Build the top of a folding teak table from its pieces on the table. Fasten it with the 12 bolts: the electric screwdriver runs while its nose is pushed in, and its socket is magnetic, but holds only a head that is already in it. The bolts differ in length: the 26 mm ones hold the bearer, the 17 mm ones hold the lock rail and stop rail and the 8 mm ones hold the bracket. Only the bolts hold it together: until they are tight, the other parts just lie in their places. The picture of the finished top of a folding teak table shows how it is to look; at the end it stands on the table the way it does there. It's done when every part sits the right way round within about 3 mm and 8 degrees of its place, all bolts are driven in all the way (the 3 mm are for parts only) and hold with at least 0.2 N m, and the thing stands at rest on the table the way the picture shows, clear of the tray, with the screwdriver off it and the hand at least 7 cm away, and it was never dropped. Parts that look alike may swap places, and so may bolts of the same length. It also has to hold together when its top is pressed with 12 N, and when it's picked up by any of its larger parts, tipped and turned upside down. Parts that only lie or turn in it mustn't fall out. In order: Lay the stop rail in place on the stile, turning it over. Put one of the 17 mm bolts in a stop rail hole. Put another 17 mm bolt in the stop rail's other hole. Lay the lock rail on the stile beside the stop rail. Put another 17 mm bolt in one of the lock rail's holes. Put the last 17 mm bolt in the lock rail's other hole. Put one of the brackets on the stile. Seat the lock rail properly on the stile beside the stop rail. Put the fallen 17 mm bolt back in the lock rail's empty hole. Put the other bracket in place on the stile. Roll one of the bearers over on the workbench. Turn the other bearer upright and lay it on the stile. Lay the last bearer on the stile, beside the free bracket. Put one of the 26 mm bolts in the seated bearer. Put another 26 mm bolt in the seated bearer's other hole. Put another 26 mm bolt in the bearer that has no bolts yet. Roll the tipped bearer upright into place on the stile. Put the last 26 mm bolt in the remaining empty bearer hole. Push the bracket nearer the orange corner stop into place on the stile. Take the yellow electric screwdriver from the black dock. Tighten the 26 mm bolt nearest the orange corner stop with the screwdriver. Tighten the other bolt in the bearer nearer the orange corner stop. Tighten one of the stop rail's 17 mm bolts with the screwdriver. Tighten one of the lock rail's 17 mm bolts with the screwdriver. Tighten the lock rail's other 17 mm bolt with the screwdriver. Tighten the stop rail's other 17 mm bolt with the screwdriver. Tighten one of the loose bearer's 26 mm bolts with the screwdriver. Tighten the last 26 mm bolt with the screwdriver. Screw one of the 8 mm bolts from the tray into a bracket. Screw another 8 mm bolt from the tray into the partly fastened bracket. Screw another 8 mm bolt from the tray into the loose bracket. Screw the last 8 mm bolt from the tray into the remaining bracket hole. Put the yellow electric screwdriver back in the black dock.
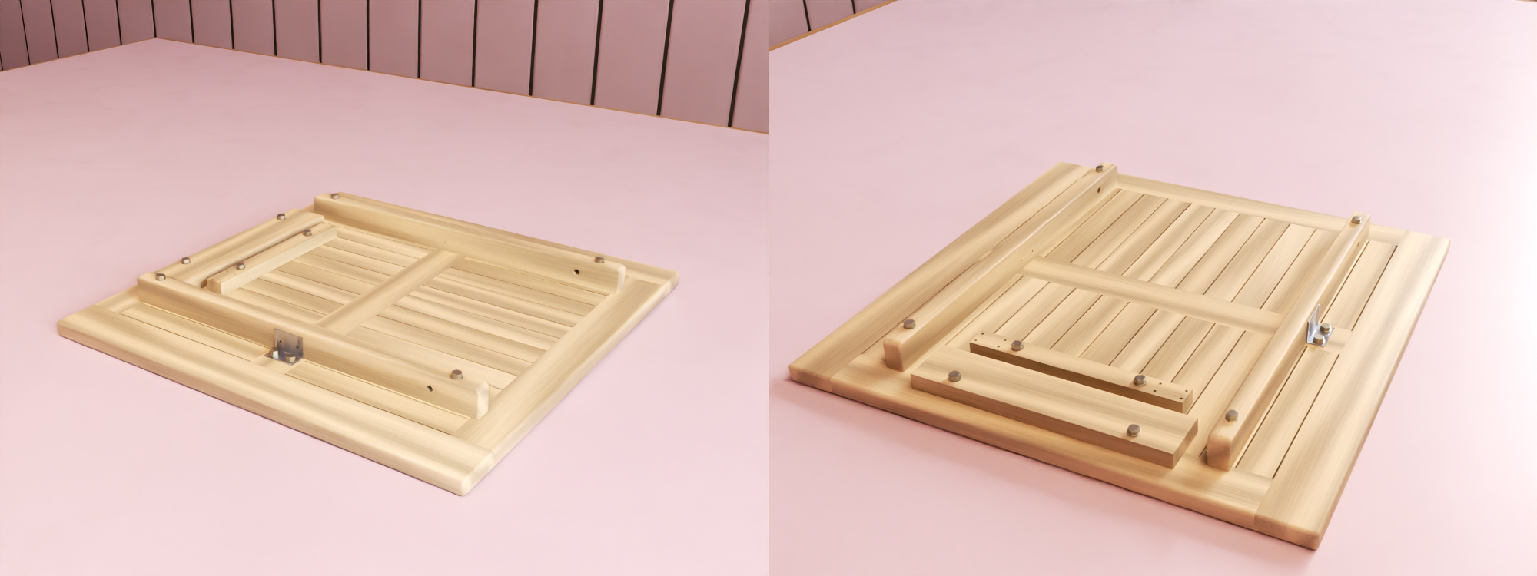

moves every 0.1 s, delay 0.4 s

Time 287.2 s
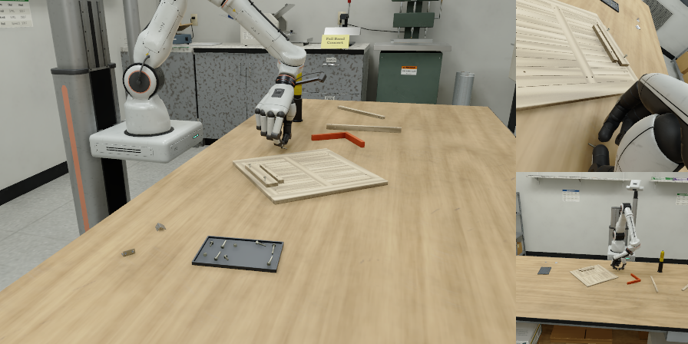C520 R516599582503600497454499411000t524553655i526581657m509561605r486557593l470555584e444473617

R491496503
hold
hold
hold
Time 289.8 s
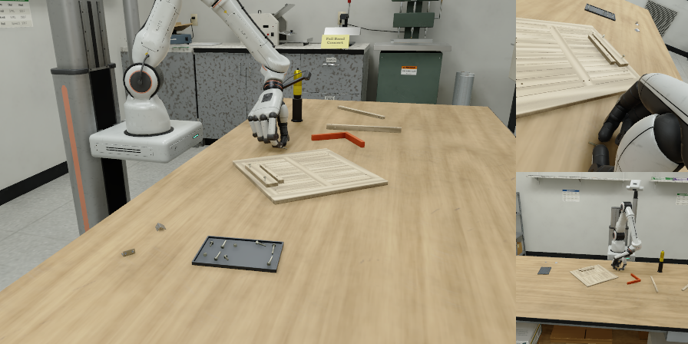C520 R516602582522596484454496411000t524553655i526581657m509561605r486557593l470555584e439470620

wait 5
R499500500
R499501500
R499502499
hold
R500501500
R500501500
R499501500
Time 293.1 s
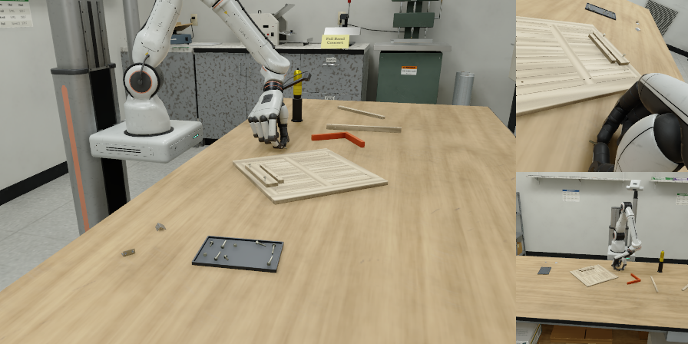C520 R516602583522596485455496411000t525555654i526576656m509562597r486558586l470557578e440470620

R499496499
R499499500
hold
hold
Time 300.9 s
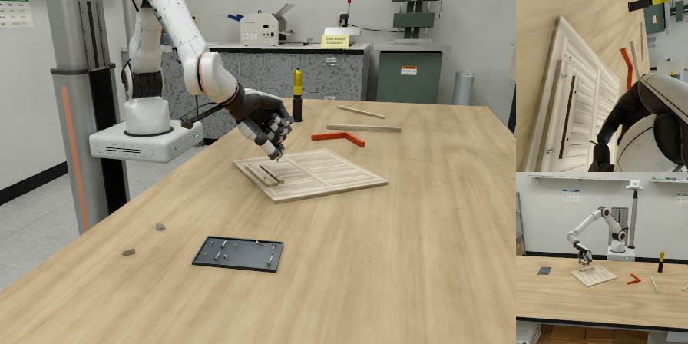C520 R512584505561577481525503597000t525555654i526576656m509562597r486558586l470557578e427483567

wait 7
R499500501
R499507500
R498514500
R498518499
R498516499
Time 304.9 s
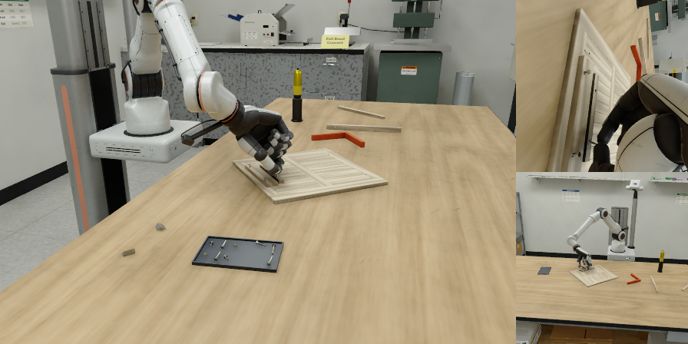C520 R512594505561577481526504597000t524555654i526576656m509562597r486558586l470557578e429486563

R498501501499500498500
R497501501499500496500
R497501501498500492500
R497500502497500490500
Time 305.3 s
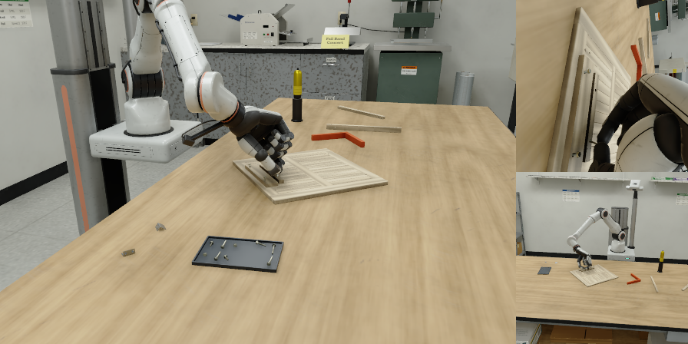C520 R512594505561577481526504597000t525556654i526576656m509562597r486558586l470557578e429486563

R496500502497500490500
R496500501497500491500
R498501501
R499501502
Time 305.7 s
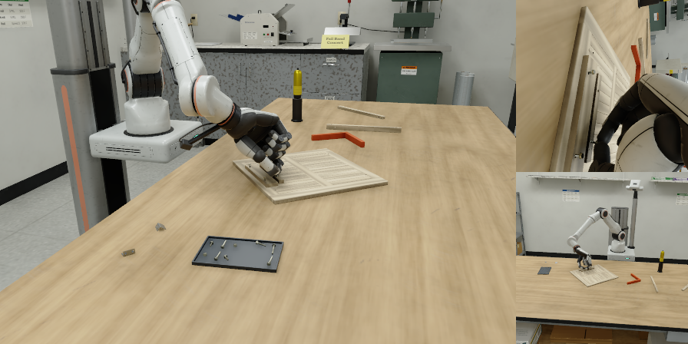C520 R511595505564574480526504596000t525556654i526575656m509562597r486558586l470557578e428486563

R499501501500500500500
hold
hold
hold
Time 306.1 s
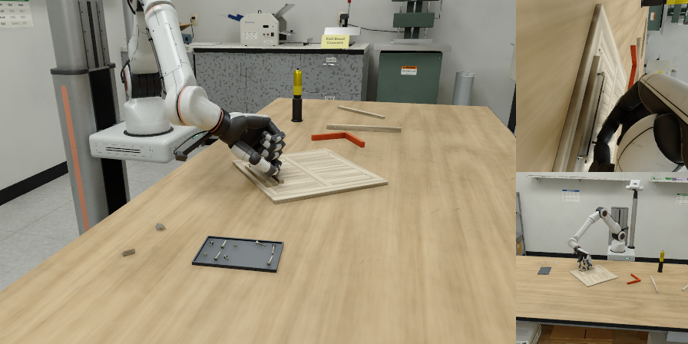C520 R511594505574564477527504596000t524556654i527575656m509562597r486558586l470557578e426485563

hold
Rt500502500i500499500
Rt500503499i500498499m500501499r500501499l500500499
R500499501
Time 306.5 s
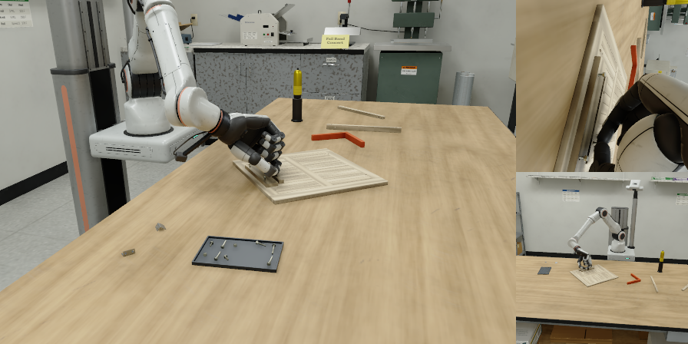C520 R511595505574564477527504596000t524556654i526575656m509562597r486558586l470557578e426486563

Rt500501499i500499499
Rt501500500i500499500m500499501r500499501l500500501
Rt500499500i500501500l500500501
Rt501498500i500502500
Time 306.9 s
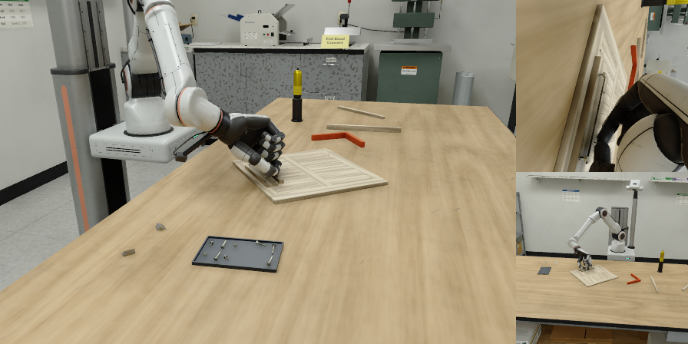C520 R511595505574564477527504596000t524557654i526576656m509562597r486558586l470557578e426486563

Rt500497500i500503500
Ri499504500m500500502r500500501l500499501
Rm500500505r500500503l500500502
Rm500500506r500501504l500500502
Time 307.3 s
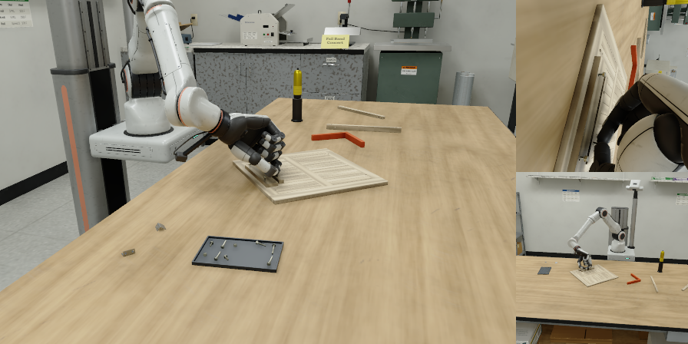C520 R511595506574564477527504596000t524556654i526576656m509562597r486558586l470557578e426486563

Rt500499500m500500503r500499506l501499505
Rm500500503
Rt500499501
Rm499501502
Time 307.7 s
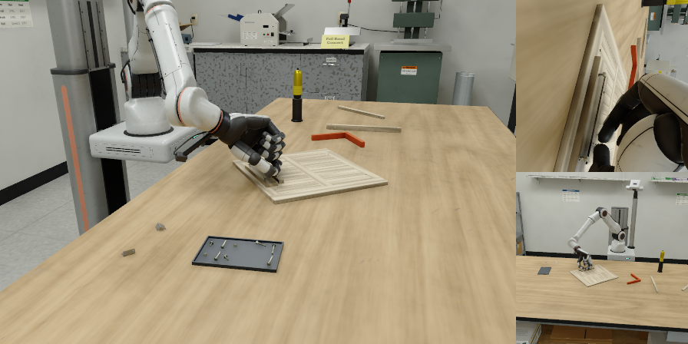C520 R511595506574564477527504596000t524553654i526580656m509561599r486558587l470557579e426486563

Ri500501500r500500501l500500501
hold
R499497501m500500501
R497494501
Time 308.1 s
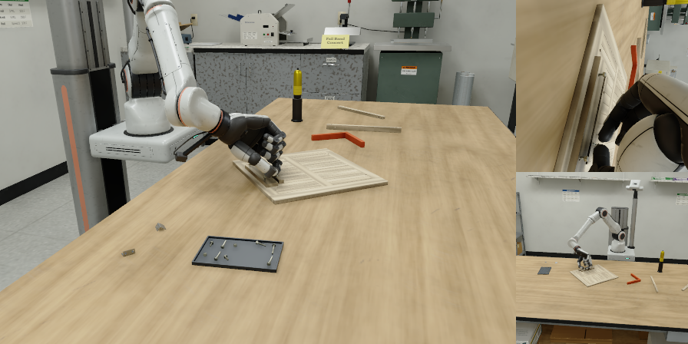C520 R511595505574564477527504596000t524552655i526581656m509562605r486557593l470556584e426486563

R496490502
R496487502
R497485502
R497484501
R498486501
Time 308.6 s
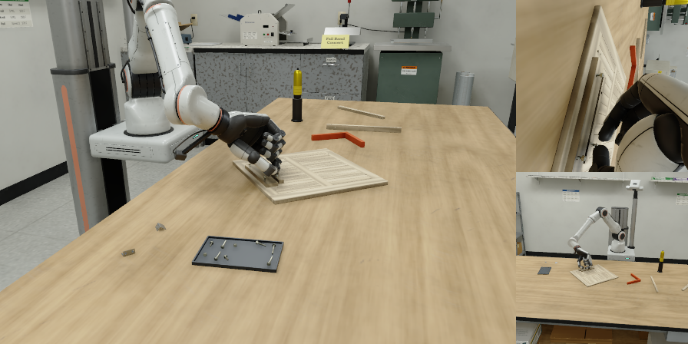C520 R510593506574564477527504596000t524552655i526582656m509562605r486557594l470556585e425485563

R499493501
hold
hold
hold
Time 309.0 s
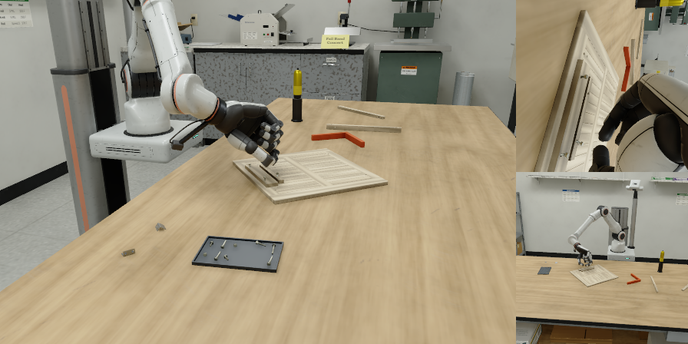C520 R509587506574564477527504596000t524552655i526582656m509562605r486557594l470556585e424482566

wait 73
B500497500
B500486500
B500472501
B500464501
B500466500
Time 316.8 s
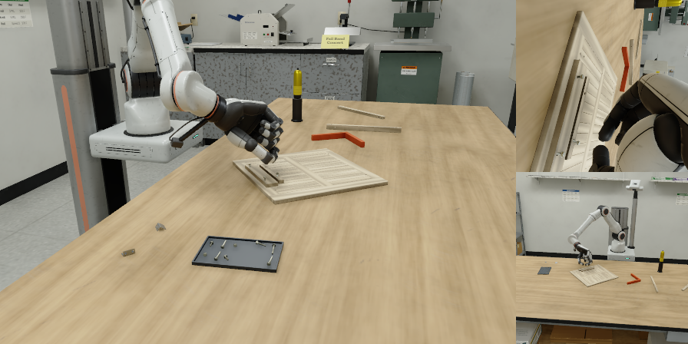C520 R509586506574564477527504596000t524552655i526582656m509562605r486557594l470556585e423482567

B500479500
hold
hold
hold
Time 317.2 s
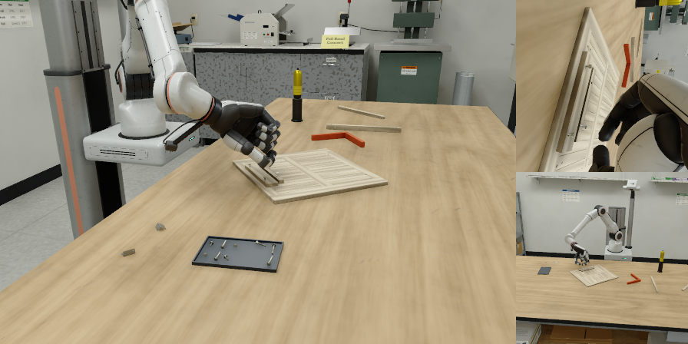C520 R506586497574564477527504596000t524552655i526582656m509562605r486557594l470556585e420481557

hold
hold
hold
hold
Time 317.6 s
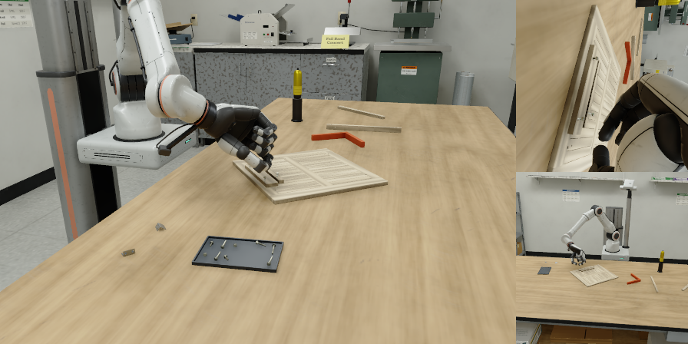C520 R504586492574564477526504596000t524552655i526582656m509562605r486557594l470556585e419482552

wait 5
Rt501502497i500497502
Rt502508488i499492514
Rt503510474i498493520l499500500
Rt504508466i499489515
Rt503503477l499499500
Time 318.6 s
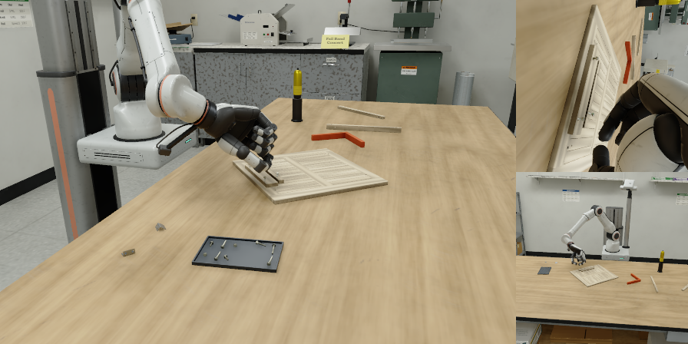C520 R504586492574564477526504596000t524552655i526582656m509562605r486557594l470556585e419482552

Rt502500485l499499500
Rt501499493
Ri500499500
Ri500499500
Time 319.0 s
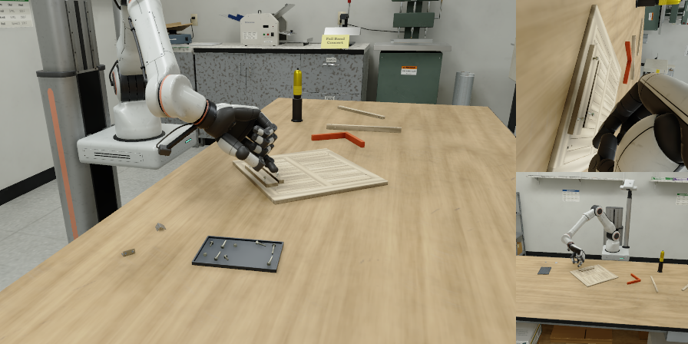C520 R504586492574564477526504596000t527563630i524575677m509562605r486557594l469556585e419482552

hold
hold
R500499500499499500500
R500499499497498499500
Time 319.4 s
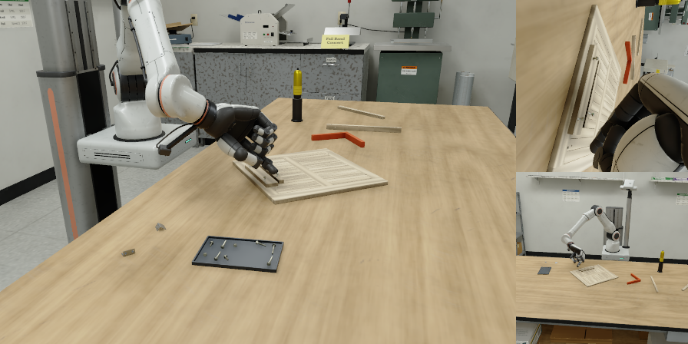C520 R504586492574564477526504596000t530563614i524569677m509562606r486557594l469555585e419482552

R500500496494496498500
R499500494491495497500
R500500492488493496500
R500500491485492496500
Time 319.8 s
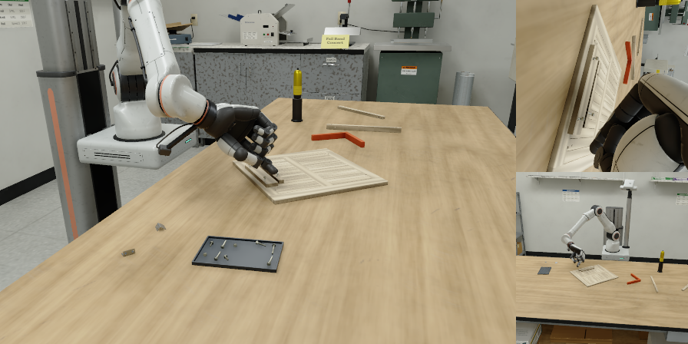C520 R504586491574564477526504596000t530562614i524568677m509562606r486557594l468555585e419482552

R501500490484491496500
R501499490485491496500
R501500490485491496500
R500500490485491496500
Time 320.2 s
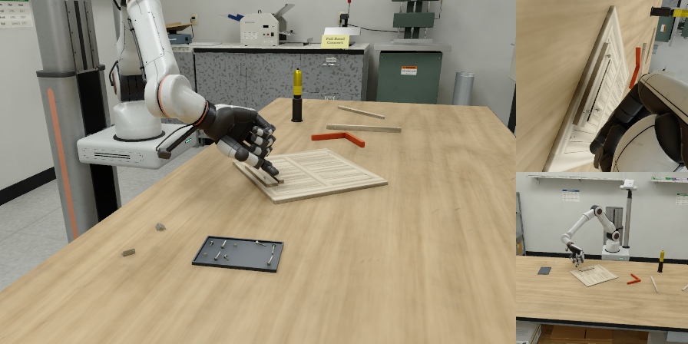C520 R505586489578557475519516597000t530562614i524568677m509562606r486557594l468555585e419482551

R500499490485491497500
R500498490485491497500
R501499491485491497500
R501500491485490497500
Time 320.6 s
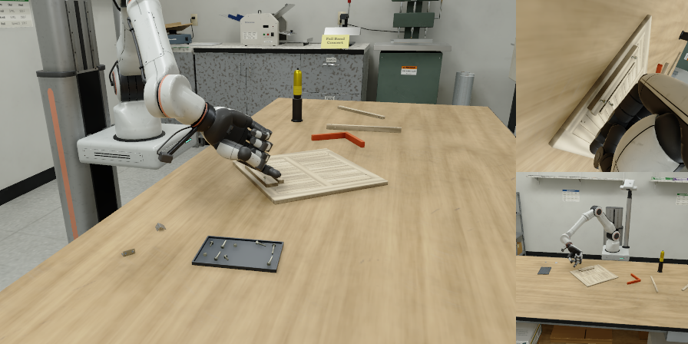C520 R506586484585546475507538592000t530562614i524568677m509562606r486557594l468555585e419483551

R501499490485490496500
R501498490486490496500
R500499491486490497500
R500499491485491498500
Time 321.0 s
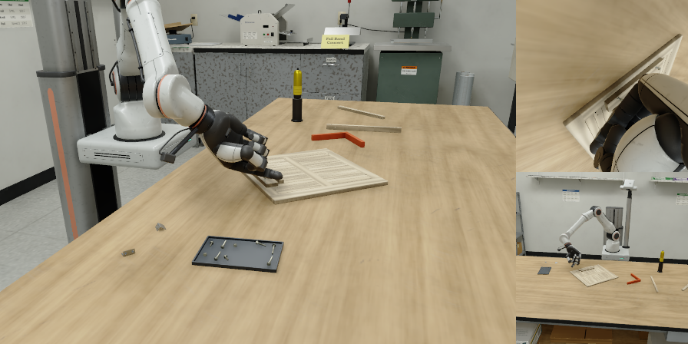C520 R506585479591536479496558582000t530562614i524568677m509562606r486557594l468555585e419484549

R500499492485490497500
R500498492486490497500
R500499491486490498500
R501498491485490498500
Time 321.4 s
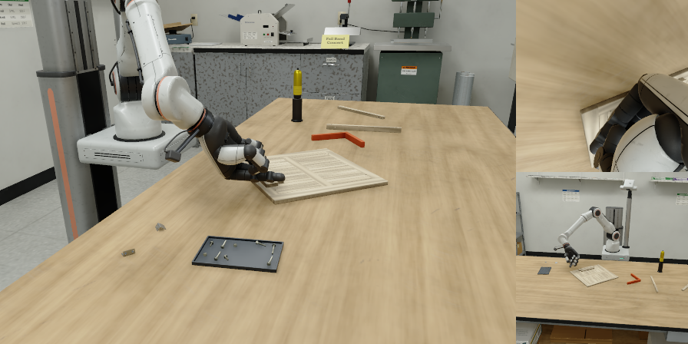C520 R507585475596527487488575565000t530562614i524568677m509562606r486557594l468555585e419486547

R501499492486490498500
R500498492486490498500
R500498492486489498500
R500498492486489498500
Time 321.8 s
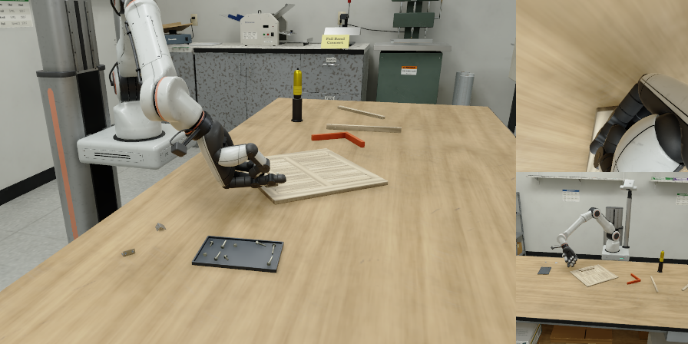C520 R507585471598521498482588545000t530562614i524568677m509562606r486557594l468555585e420487546

R501498492486489498500
R501498493485489498500
R500499493485489498500
R500499493486490499500
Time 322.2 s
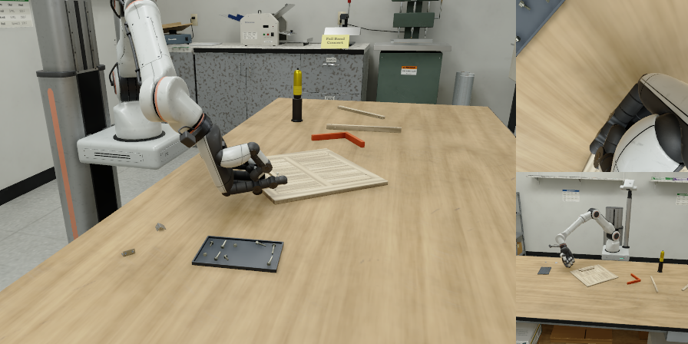C520 R508584468598519510479595521000t530562614i524568677m509562606r486557594l468555585e420489544

R500498492486490499500
R500498493486489499500
R500498493486489499500
R500499493487489499500
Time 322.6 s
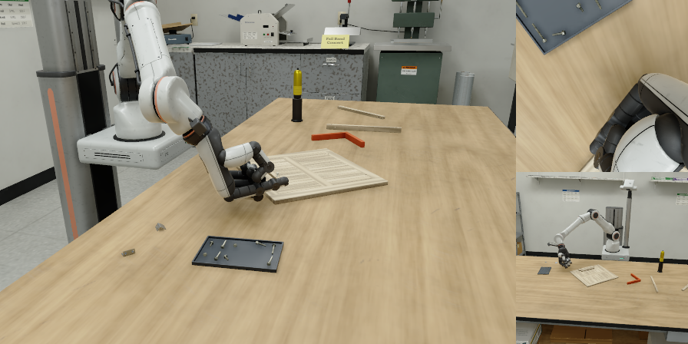C520 R508584466596520522480598499000t530562614i524568677m509562606r486557594l468555585e420491542

R500499493487489500500
R499499493486488500500
R499498493486488500500
R499499493486489500500
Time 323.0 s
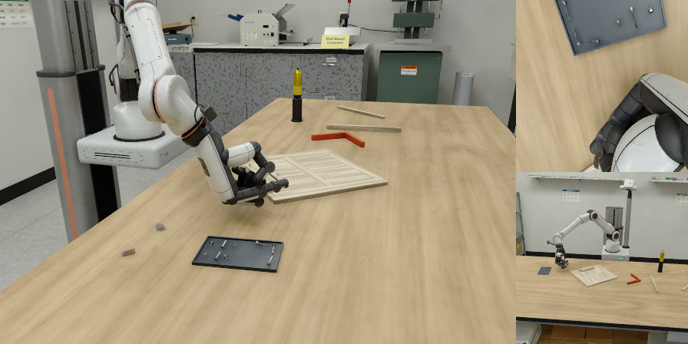C520 R508584462591524534484596475000t530562614i524568677m509562606r486557594l468555585e421493541

R499498493486489500500
R500498493487489500500
R499499493487488500500
R499500494487488500500
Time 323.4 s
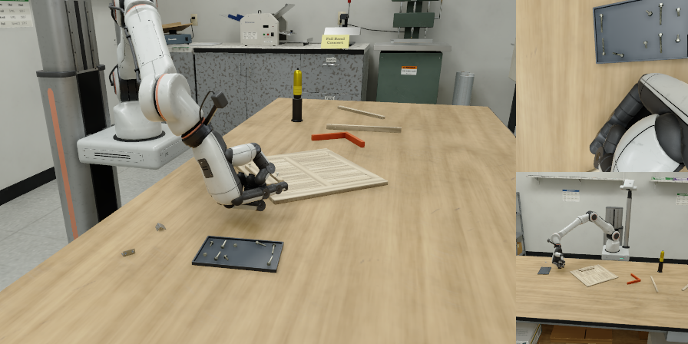C520 R507585459582533546492587452000t530562614i524568677m509562606r486557594l468555585e421495539

R499499493486488501500
R499499493486488501500
R499500493487489501500
R499500493487489501500
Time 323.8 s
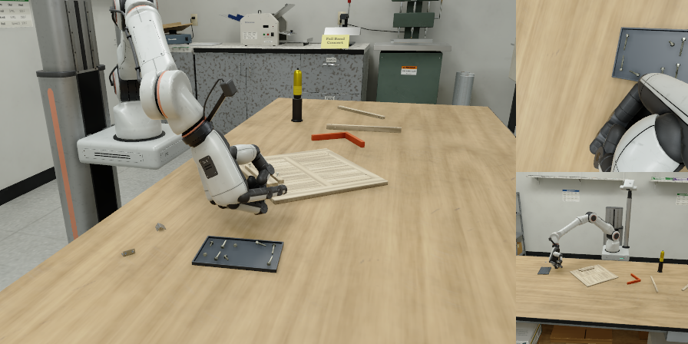C520 R507586456573544553502575434000t530562614i524568677m509562606r486557594l468555585e422497537

R499499493487488501500
R498499493487488502500
R498499493487488502500
R498499493487488502500
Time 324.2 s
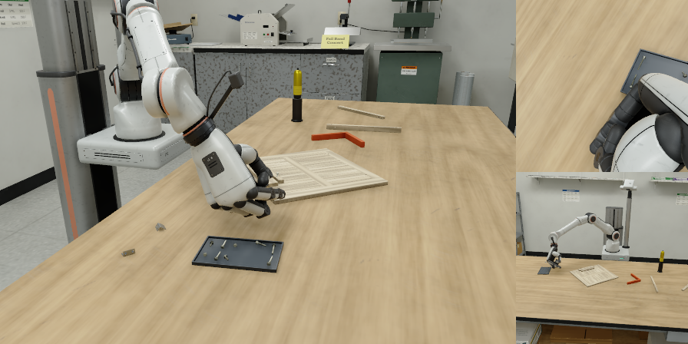C520 R506587452562556555515561422000t530562614i524568677m509562606r486557594l468555585e423499536

R498500492487488502500
R498499492487488502500
R498499493487488502500
R498499493487488503500
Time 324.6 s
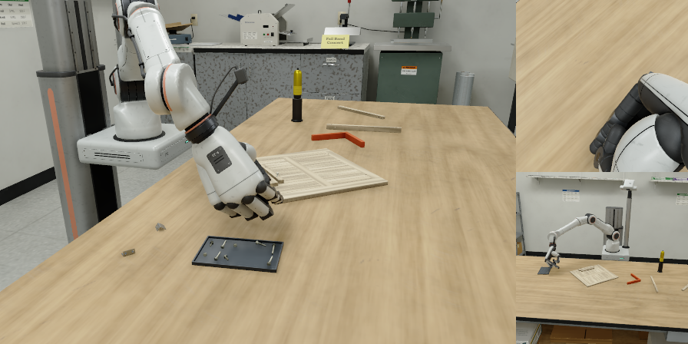C520 R504587448549569554529545416000t530562614i524568677m509562606r486557594l468555585e424501535

R498500492487488503500
R498500492487488503500
R497499492487488503500
R498499492487488504500
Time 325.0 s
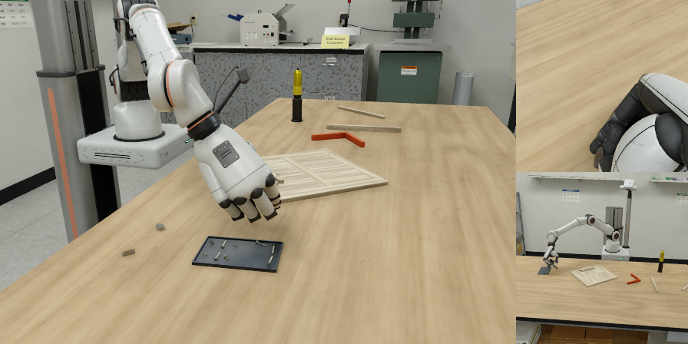C520 R503588445538579548543532415000t530562614i524568677m509562606r486557594l468555585e424503534

R498499491487488504500
R498499491487488504500
R498499491488488504500
R498499491488488504500
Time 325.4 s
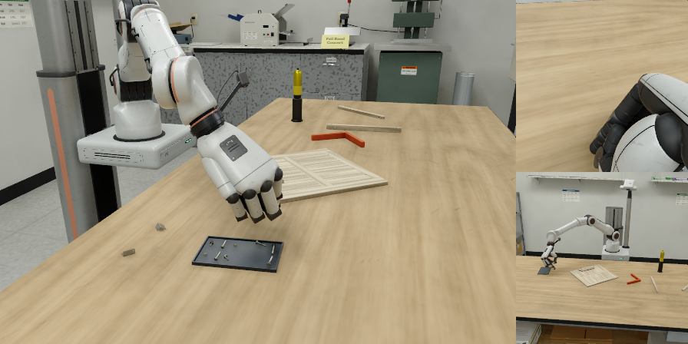C520 R501589440524590536559516421000t530562614i524568677m509562606r486557594l468555585e425504534

R498499491488488504500
R497499492488488505500
R497501493489490504500
R498503494491492503500
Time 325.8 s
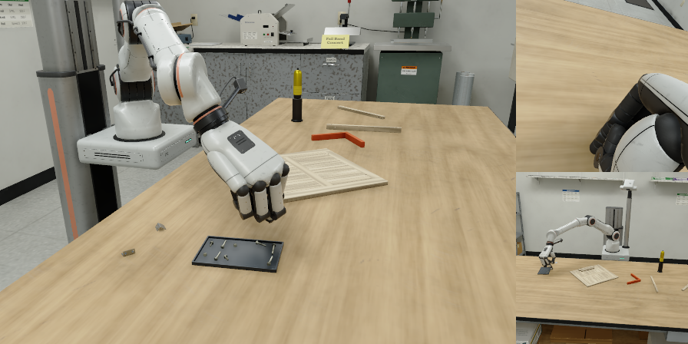C520 R500590434512597522572507431000t530562614i524568677m509562606r486557594l468555585e426505533

R498505497494495502500
R499506499497497501500
R499506500
R499504500
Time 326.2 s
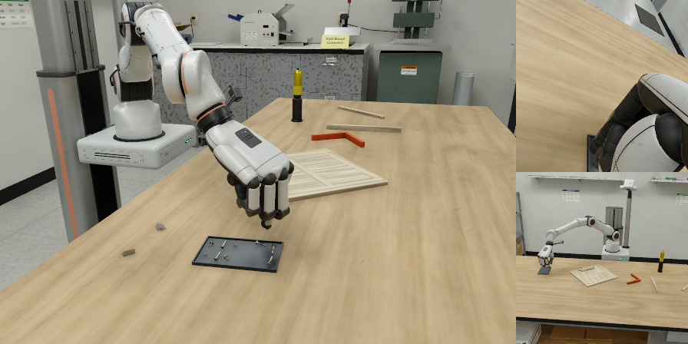C520 R499590429502600506583501445000t530562614i524568677m509562606r486557594l468555585e427505533

R499501501
R499499501
hold
hold
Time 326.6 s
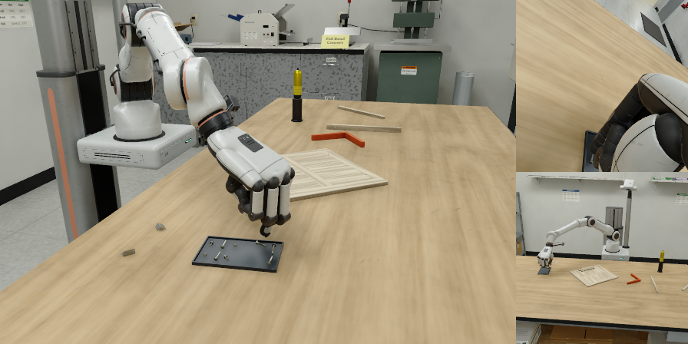C520 R498593428500600500586500450000t530562614i524568677m509562606r486557594l468555585e427506533

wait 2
R500499501
R500501501
R499503502
R499502502
hold
R500499500
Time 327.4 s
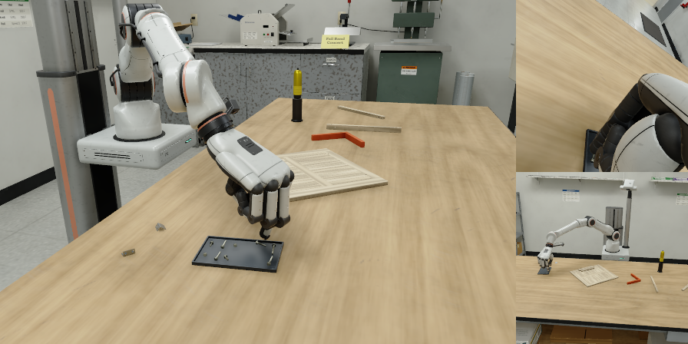C520 R498594428500600500586500449000t530562614i524568677m509562606r486557594l468555585e427506533

R500500501
R499500501
R499499501
R499499500
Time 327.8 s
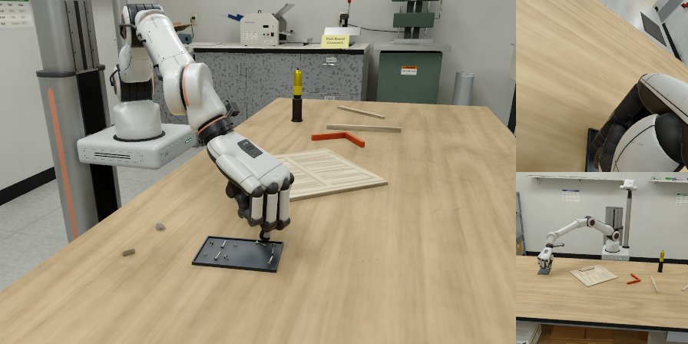C520 R498596428500600500586500449000t530562614i524568677m509562606r486557594l468555585e427507533

R499500500
R498500499
R498500499
hold
